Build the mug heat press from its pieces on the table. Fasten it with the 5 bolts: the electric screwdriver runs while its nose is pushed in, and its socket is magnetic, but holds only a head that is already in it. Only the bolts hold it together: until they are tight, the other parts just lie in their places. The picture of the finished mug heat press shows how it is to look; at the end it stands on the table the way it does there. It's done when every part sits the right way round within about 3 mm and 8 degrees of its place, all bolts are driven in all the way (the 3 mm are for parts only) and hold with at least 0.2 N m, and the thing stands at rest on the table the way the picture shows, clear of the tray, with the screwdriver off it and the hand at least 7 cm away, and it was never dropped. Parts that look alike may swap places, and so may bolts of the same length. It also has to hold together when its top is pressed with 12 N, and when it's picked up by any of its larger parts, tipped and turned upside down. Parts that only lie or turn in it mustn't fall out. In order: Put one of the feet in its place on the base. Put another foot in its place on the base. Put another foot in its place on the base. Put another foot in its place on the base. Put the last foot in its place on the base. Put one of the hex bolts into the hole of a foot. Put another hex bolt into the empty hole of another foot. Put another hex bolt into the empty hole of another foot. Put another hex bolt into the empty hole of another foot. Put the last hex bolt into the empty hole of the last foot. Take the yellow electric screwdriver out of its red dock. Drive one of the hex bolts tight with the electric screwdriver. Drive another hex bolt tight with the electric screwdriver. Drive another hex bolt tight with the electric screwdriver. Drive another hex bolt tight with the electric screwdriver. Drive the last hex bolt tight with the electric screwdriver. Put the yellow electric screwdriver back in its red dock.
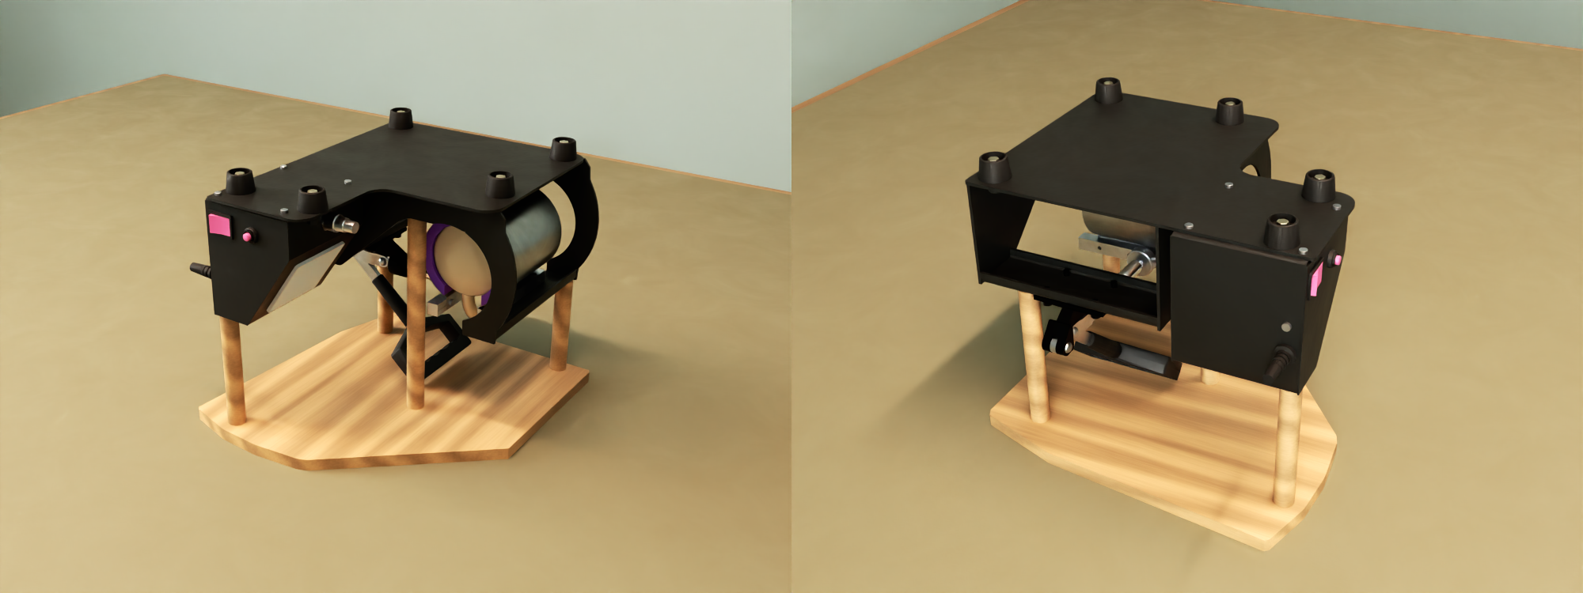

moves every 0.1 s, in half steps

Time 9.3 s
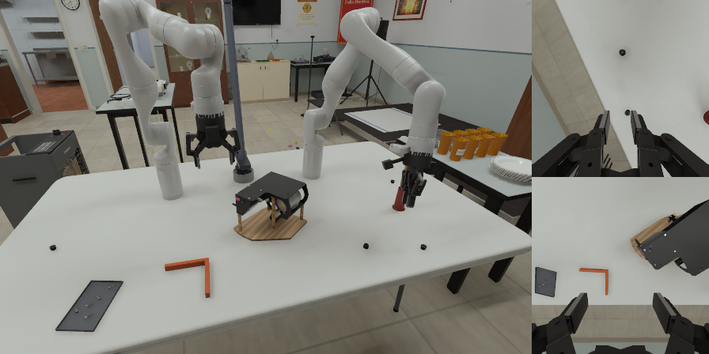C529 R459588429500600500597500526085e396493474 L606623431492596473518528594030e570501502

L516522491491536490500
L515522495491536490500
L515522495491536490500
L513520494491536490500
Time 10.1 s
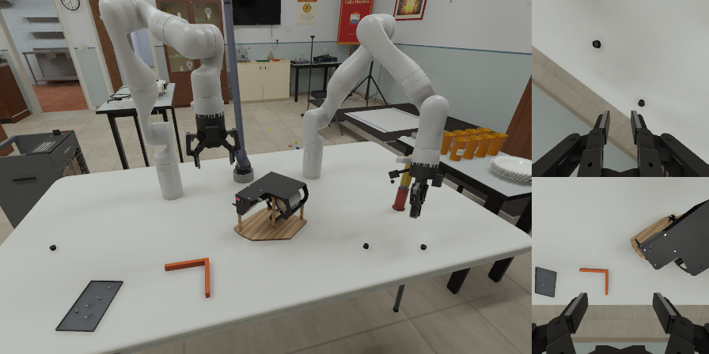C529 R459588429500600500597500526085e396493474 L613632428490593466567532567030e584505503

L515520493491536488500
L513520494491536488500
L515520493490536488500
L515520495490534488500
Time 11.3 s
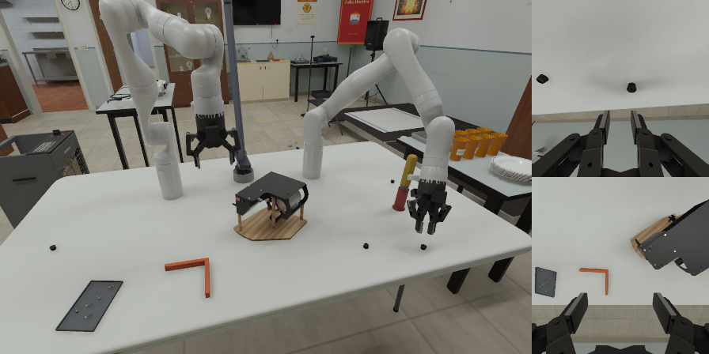C529 R459588429500600500597500526085e396493474 L622645423487589456599511493030e609516508

L513522494488532485500
L512524496490528486500
L508522496493522489500
L505522498495516492500
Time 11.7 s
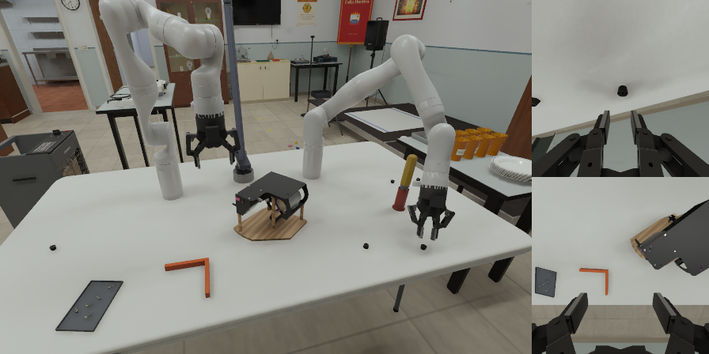C529 R459588429500600500597500526085e396493474 L624650422486587453596501474030e617522511

L502520501
L499516502
L500508500
L499506502
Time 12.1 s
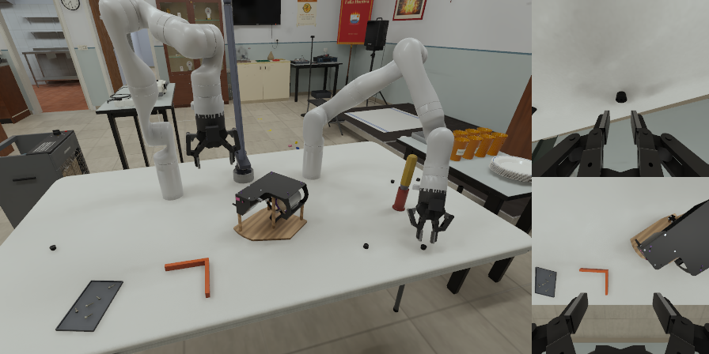C529 R459588429500600500597500526085e396493474 L624653422486587452596500472030e619524511

hold
L500500500
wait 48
L500502500
L502506501
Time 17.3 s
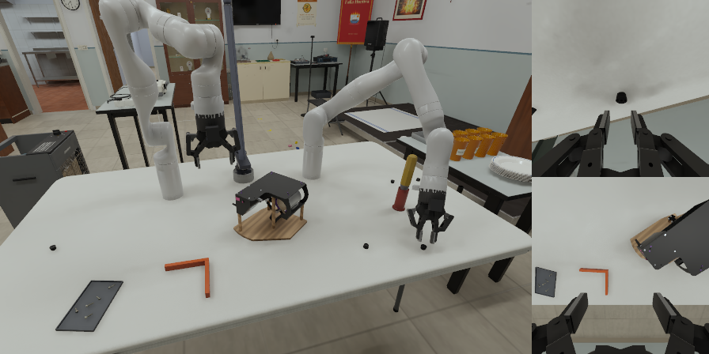C529 R459588429500600500597500526085e396493474 L624653422486587452596500472030e620524511

L503512499
L503516499500502500500
L501520498
L500520500500502500500
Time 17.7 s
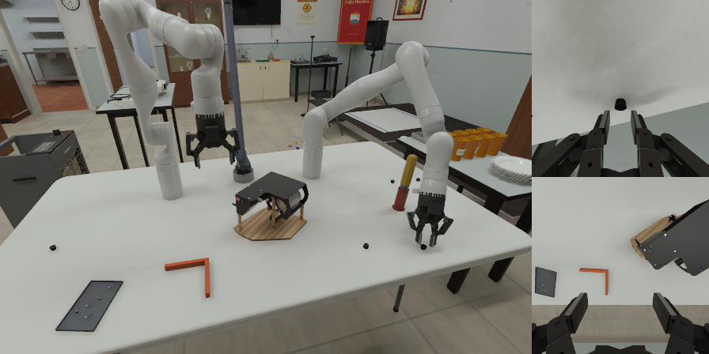C529 R459588429500600500597500526085e396493474 L624657422485587453596500471030e621527510

L502518501
L502510501
L500508500500502500470
hold
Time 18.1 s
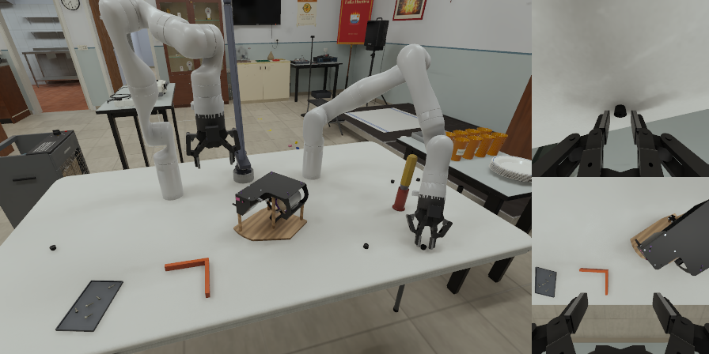C529 R459588429500600500597500526085e396493474 L624659422485587453595500470030e623529510

hold
hold
hold
hold
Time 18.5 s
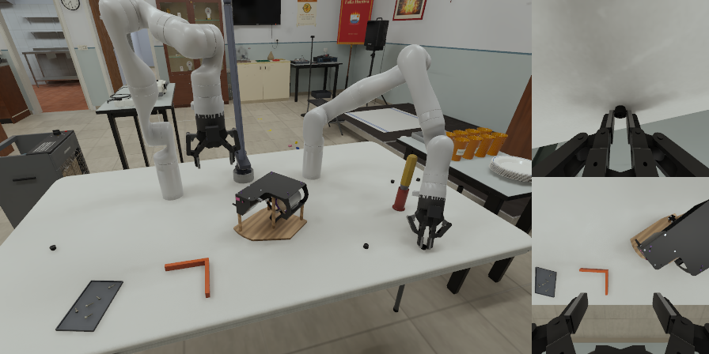C529 R459588429500600500597500526085e396493474 L624659422485587453595500470016e623529510

hold
hold
hold
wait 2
Le512508513
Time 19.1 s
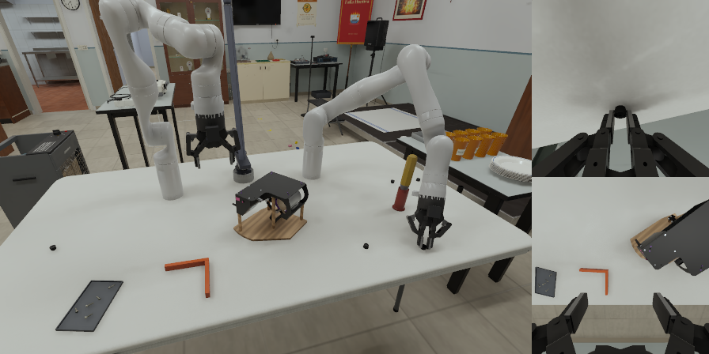C529 R459588429500600500597500526085e396493474 L624659422485587453595500469016e623529510

hold
hold
hold
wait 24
R506498500503502497500 L500496500
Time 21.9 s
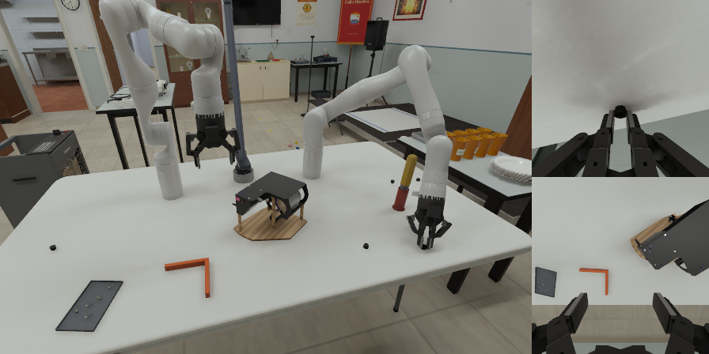C529 R459588429500600500597500526085e396493474 L624659422485587453595500470016e625530511

R519494501509504493500 L500492500
R537490503515508488500 L500480500
R556486505521512482500 L499470502
R574484508527514480500 L497456501498500506500
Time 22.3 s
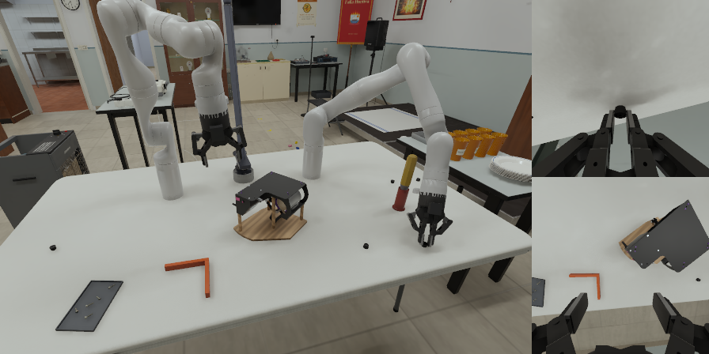C529 R466586429509599510597489520086e397495468 L624655422485587452595500470016e623527512

R586480508529514479500 L497450503495498515500
R598478512530514477500 L495442507491496524500
R601478514530516477460 L489438513489496530500
R604478512530516477460 L485434518488496534500
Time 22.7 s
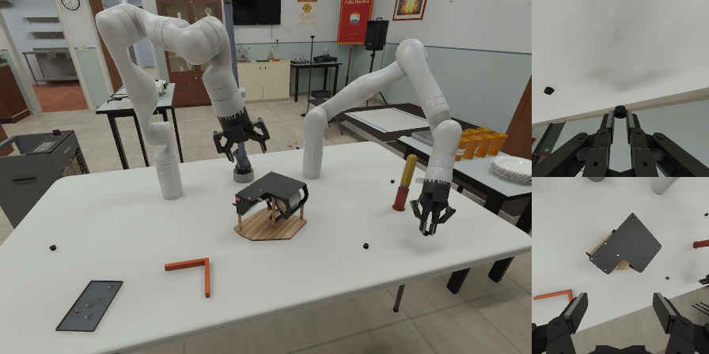C529 R485582431526593528596472505085e402501456 L623643424474581448595512472016e626526523

R603478514529516474460 L482432521486496538500
R600480511529516474500 L481432523486496538500
R599482508528516476465 L478432524486496538500
R601482509528514476500 L478432524486496538500
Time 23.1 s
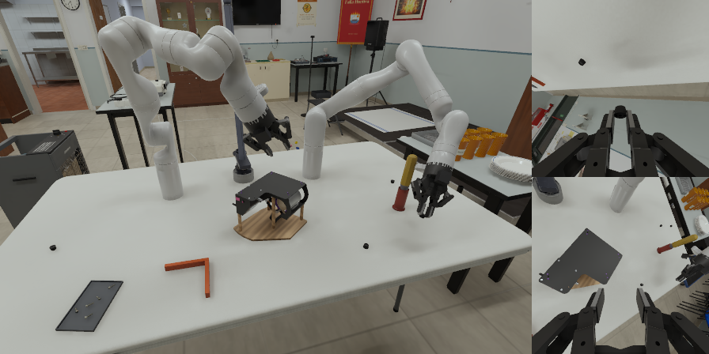C529 R507577434544580542590457487045e407509445 L619629428458567439591533473016e632528537

R601480514529514474500 L478432524486496539500
R600482513529516474500 L478432524484496539500
R600482513529518474500 L478432526484496537500
R601482514528516476500 L477434528486498538500
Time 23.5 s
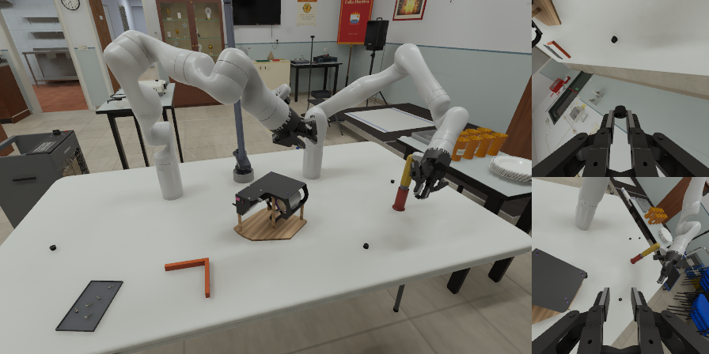C529 R528573437561561550579447468031e412517437 L614614434445548432580553472016e636533550

R603484514528516476500 L476436525486498538500
R603482514528516476500 L476436525486496538500
R604482512529518474500 L472432524486496538500
R604480512529518474500 L471432526486496538500
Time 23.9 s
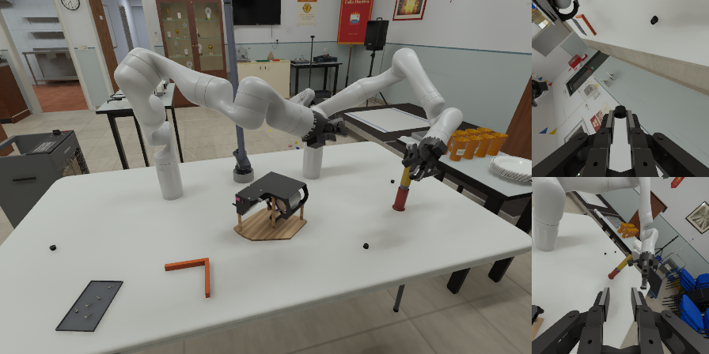C529 R549569439575539553565444449031e419527429 L610600439437526426565569468016e639538561

R603480516530516477500e539554474 L470434525484496537500e508528548
R601480520528516476500 L471436526484494537500
R596482518526516475500 L474436525486496538500
R583488518522514480500 L475436523486496538500
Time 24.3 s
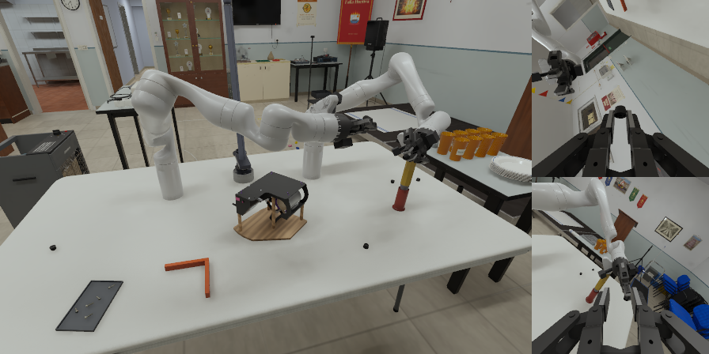C529 R570565443585515550550447432031e428540424 L603586444436501423547580463016e640543571

R572490518518512485500 L473438522487496536500
R553492517510508491500 L473438522487496536500
R536498517504504495500 L477438523488496534500
R519496511 L479444522489496526500
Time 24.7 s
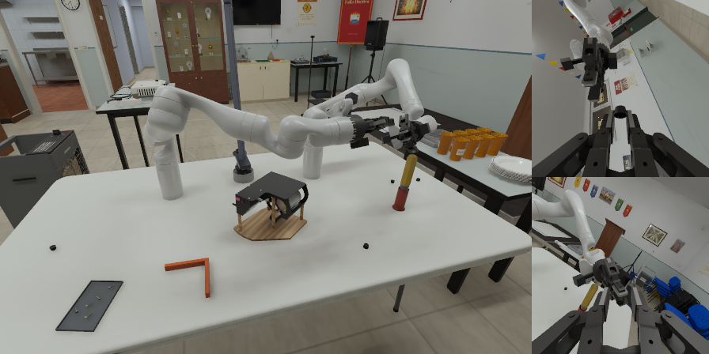C529 R582564446588505547543450425031e435547424 L598573449441479422527586457016e641550579

L482454519491498518500
L488466515496498511500
L492478510
L496488505
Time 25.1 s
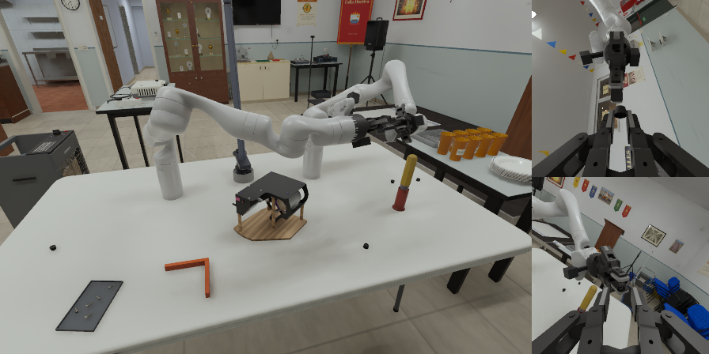C529 R583563447588505547542450424031e436547424 L595565452445471422520587454016e640550584

hold
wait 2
L498500499
hold
hold
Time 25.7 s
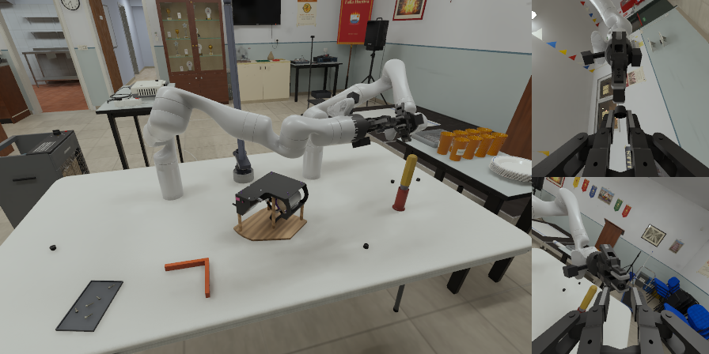C529 R583563447588505546542450425031e436547424 L595565452445471422520586454016e640550584

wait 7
R502502501
R508502503
R513502505
R518502509
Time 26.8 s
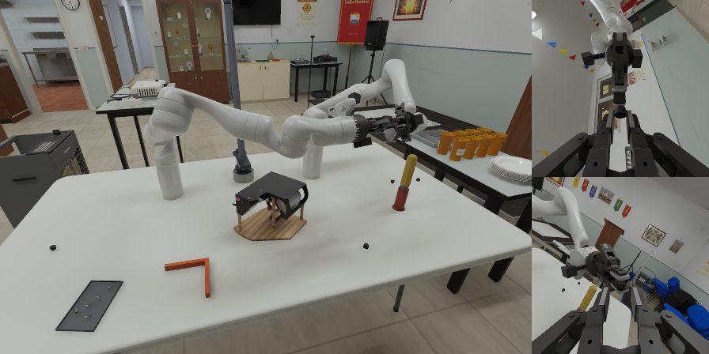C529 R584564447588505546542450425031e437548424 L595565452445471422520587454016e640550584

R520502509
R520502509
R515500505
R511502506
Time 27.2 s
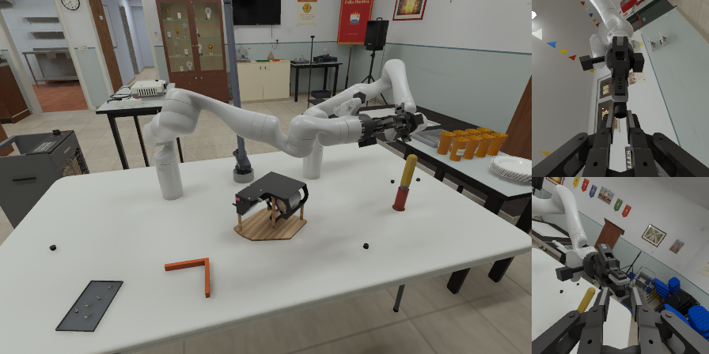C529 R588564449588505547543450425031e441549426 L595565452445471422520587454016e640550584

R508500503500500500469
hold
hold
hold
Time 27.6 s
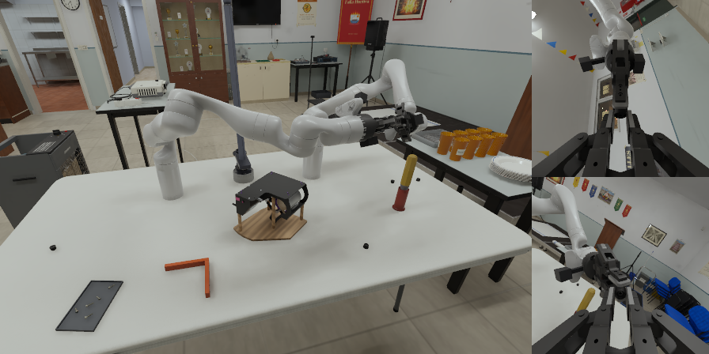C529 R589564449588505547543450425015e442549426 L595565452445471422520586454016e640550584

R500500500
hold
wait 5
Re497516490
L500500500500500500514
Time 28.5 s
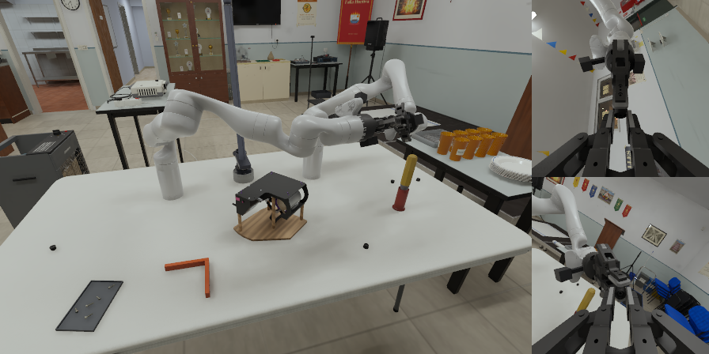C529 R589564449588505547543450425015e442550426 L595565452445471422520586454016e640550584

hold
hold
hold
hold
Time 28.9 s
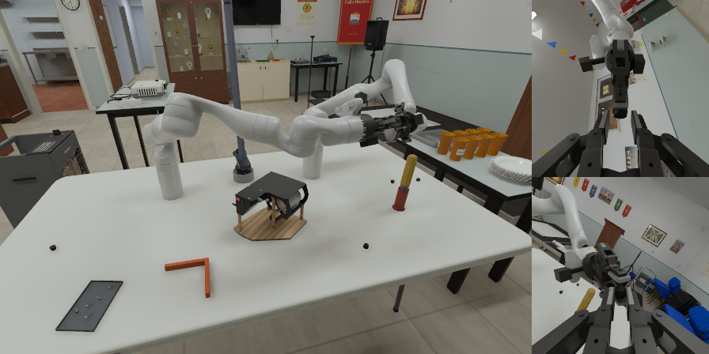C529 R589564450588505547543450425015e442551425 L595565452445471422520586454031e640550584

hold
hold
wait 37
R490500498500500506500 L494498500503504503500
R478500496502498511500 L487496502509506505500
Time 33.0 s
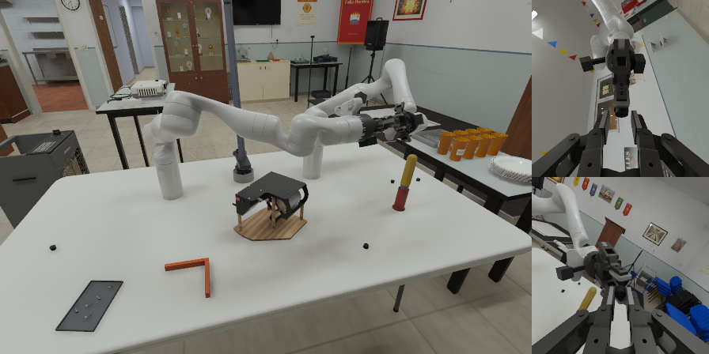C529 R588564449588507547544451425015e441550425 L594564452444471422518587455030e639550584

R457496489501498520500 L474494501516510510500
R436498483501498526500 L463492502523514513500
R418496481502500530500 L449490500526518516500
R407502481503500533500 L442490500526516516500
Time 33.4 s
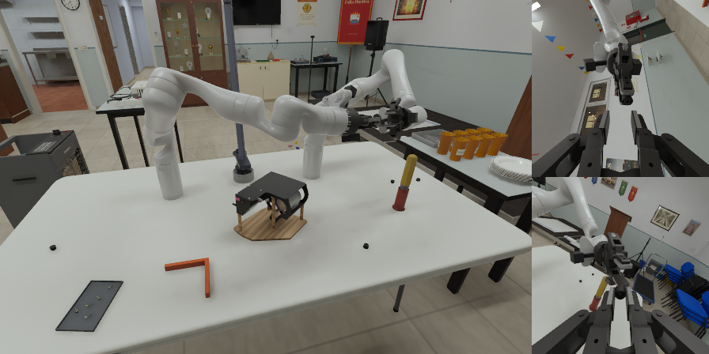C529 R574564446585522547552462424015e432537428 L586563452438478424505595469030e635540581

R401502481503500533500 L439490499527516514500
R398502478502500535500 L436490500529516515500
R397500478500500534500 L434490499529516515500e466444477
R401500481501502532500 L434490499529514515500
